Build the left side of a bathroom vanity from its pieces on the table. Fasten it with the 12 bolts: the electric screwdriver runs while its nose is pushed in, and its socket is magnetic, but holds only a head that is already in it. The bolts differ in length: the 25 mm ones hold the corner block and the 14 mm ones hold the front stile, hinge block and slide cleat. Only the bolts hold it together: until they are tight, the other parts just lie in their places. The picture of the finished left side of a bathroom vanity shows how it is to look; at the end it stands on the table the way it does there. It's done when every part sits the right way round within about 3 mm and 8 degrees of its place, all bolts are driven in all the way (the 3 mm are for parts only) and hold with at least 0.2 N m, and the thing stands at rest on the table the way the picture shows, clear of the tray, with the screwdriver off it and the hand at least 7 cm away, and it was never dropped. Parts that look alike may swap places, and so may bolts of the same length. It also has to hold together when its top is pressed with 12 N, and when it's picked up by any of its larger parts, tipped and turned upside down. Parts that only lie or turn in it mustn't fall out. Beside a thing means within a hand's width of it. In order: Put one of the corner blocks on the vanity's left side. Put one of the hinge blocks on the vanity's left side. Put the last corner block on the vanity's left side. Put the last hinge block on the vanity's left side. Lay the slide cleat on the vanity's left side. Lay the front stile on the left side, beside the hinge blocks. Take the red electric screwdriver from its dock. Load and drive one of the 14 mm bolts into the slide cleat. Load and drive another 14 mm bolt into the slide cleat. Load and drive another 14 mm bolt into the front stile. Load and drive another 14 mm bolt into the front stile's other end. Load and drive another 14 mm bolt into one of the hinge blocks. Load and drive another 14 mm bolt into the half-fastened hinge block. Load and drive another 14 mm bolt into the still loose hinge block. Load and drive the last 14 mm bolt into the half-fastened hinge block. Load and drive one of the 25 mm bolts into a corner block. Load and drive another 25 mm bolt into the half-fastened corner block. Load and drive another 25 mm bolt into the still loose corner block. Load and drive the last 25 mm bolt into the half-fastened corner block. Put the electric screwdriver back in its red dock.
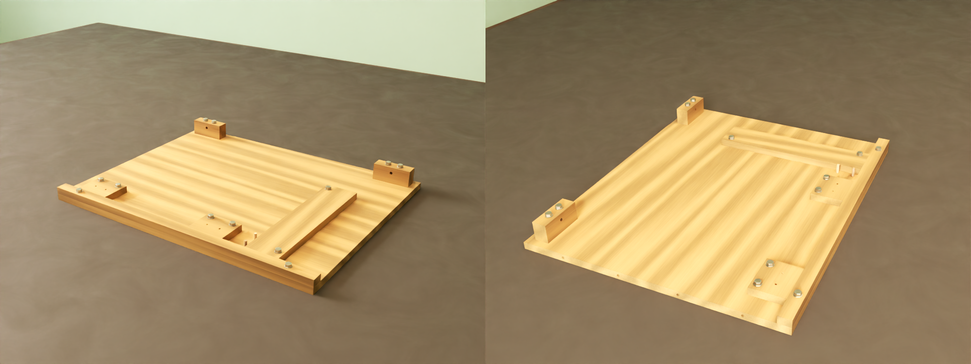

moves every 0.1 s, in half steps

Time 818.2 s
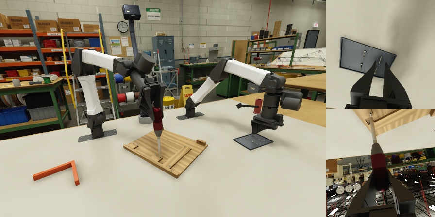C519 R493554373549557434578505562035 L607593413500600500588500547024

hold
hold
hold
hold
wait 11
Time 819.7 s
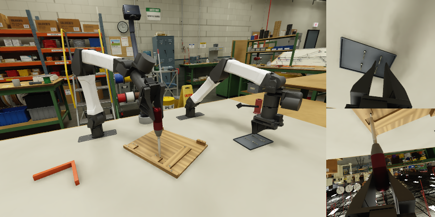C519 R493554373549557434578505562035 L607593413500600500588500547024

hold
hold
hold
hold
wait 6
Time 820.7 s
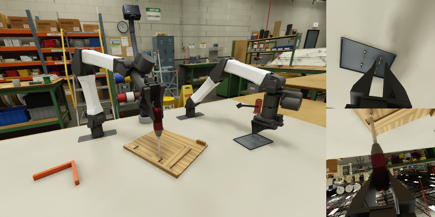C519 R493554373549557434578505562035 L607593413500600500588500547024

hold
hold
hold
hold
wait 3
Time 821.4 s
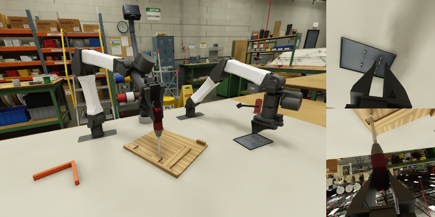C519 R493554373549557434578505562035 L607593413500600500588500547024

hold
hold
hold
hold
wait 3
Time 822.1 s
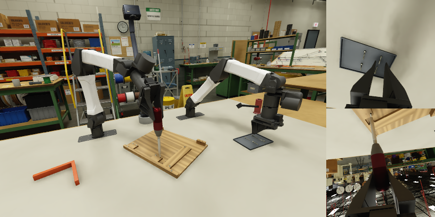C519 R493554373549557434578505562035 L607593413500600500588500547024

hold
hold
hold
hold
hold
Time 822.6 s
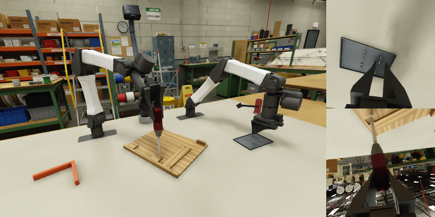C519 R493554373549557434578505562035 L607593413500600500588500547024

hold
hold
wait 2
L500506500503500501486
R515454489 L496518499501506502500
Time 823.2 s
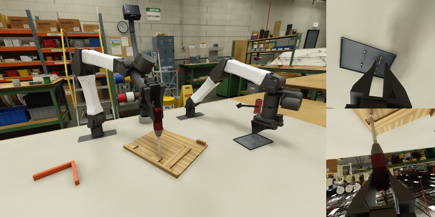C519 R493554373549557434578505562035 L607594413499600500589501547018

R518456490 L495526497501510502500
L494528500501510502500
R517456488 L495520497
R515456489
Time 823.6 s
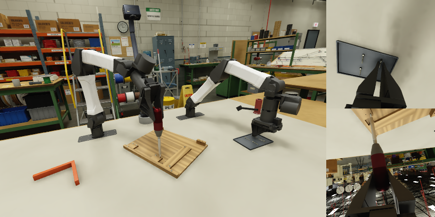C519 R493554373549557434578505562035 L607598413499600500591501542010

R516458491 L497506499
R515458489
R516458486
hold
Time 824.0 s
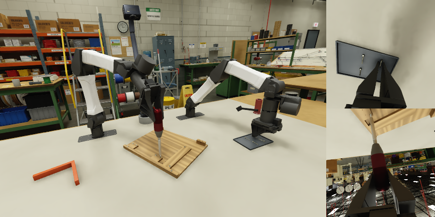C519 R493555373549557434578505562035 L607598413499600500591501542010

R517458488
R517460488
R517460488
hold
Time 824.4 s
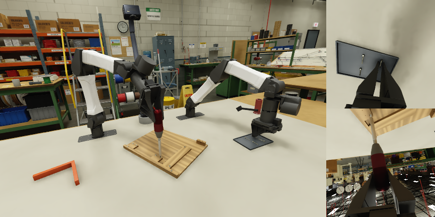C519 R493555373549557434578505562035 L607598413499600500591501542010

hold
hold
R516458486
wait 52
R516460484 L499504498
R513466483 L502502499
R514468485 L501504497
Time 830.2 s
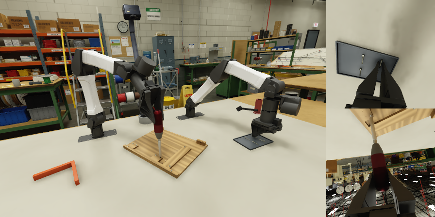C519 R492557372549557434578505562035 L607598413499600500591501542010

R513468487491500486500 L501508497
R509470491494500489500 L500510500
R508476491495502491500 L500512500
R503486495496502495500
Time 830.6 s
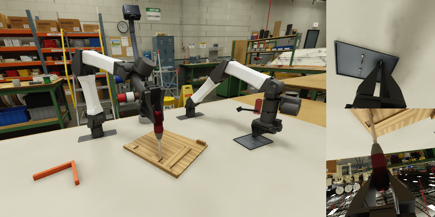C519 R493557372549557434578505563035 L607599413499600500591501542010

R499498496499500498500 L499508503501502502490
R489512499503502503500
R484528508507500508500 L499510503503500501500
R475546515511500515500
R466564520516498522500
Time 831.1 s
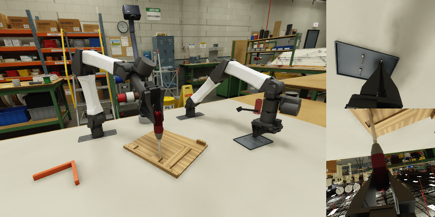C519 R493557373549558435578505563035 L607599413499600500591501542001

R456580525518498530500
R446596535523498537500
R442600536523498539500
R440604535526500540500
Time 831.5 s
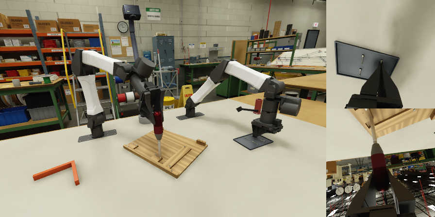C519 R492558373550558436577505564035 L607599413499600500591501542001

R439604537
hold
R441606537
hold
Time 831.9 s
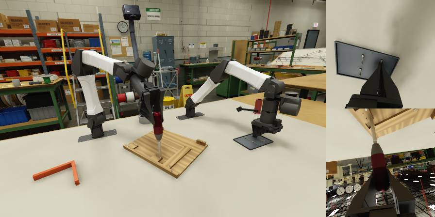C519 R492559373549558435578504563035 L607599413499600500591501542001

R441606539525496542500
hold
R439606537
R439608537
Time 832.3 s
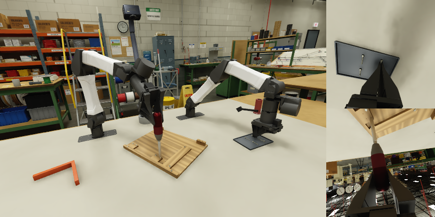C519 R492559373549558435578504563035 L607599413499600500591501542001

hold
R442608541527496544500
R440608541
hold
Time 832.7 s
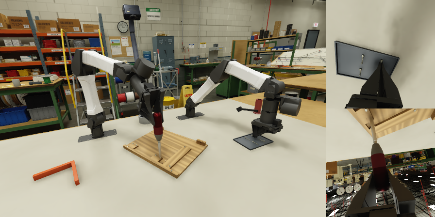C519 R492559373549558435578504563035 L607599413499600500591501542001

R438610542
R438612542
R436612541
R436612541
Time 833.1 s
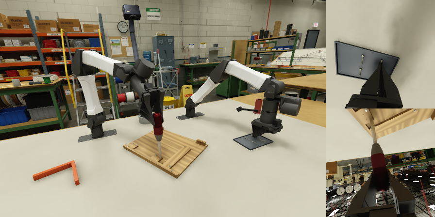C519 R492559373549558435578504563035 L607599413499600500591501542001

R437614544528496546500
R437614544
R434616543
R434616543
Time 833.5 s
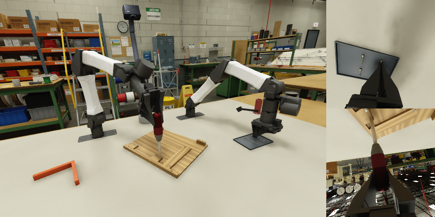C519 R492559373549558435578504563035 L607599413499600500591501542001

R432618544528496547500
R433620546
R430620544
R432622548531496549500
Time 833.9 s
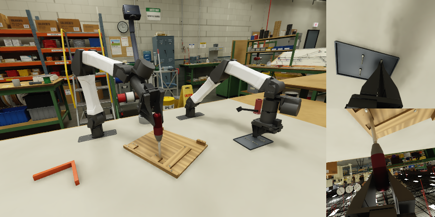C519 R492560373549558435578504563035 L607599413499600500591501542001

R429624547
R430624549
R428624549532496551500
R429626551
